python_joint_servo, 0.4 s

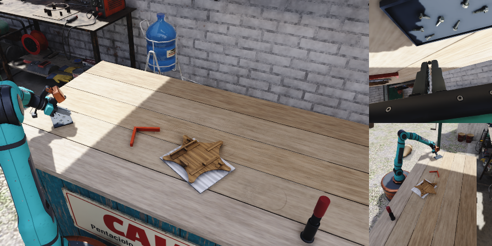R joints -48 13 109 -57 68 114, 645 387 818, 60 -49 -63, 63 78 -1, 6. Base. Camera -267 -667 1732, 73 32 -61, 41 -91 2
arm.servo_j([-0.836, 0.224, 1.896, -0.993, 1.195, 1.988])
arm.gripper.move(0.006)
base.move(0.000, 0.000, 0.000)

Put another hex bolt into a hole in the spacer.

arm.servo_j([-0.668, 0.076, 2.003, -0.806, 1.023, 1.720])
arm.gripper.move(0.000)
